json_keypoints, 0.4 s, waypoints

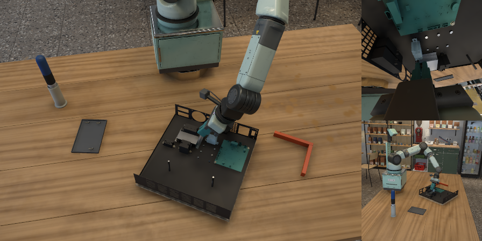R 418 -8 67, -26 -43 -87, 85 -53 1, 6. Camera 1050 -164 892, -64 8 -76, 15 99 -2
{"arm": {"points": [449.6, 43.0, 170.9, 407.2, -1.2, 66.9, 429.2, -15.1, 67.1]}}

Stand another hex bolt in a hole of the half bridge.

{"arm": {"points": [447.8, 41.2, 169.9, 405.9, -3.2, 65.9, 426.7, -16.4, 66.0]}}
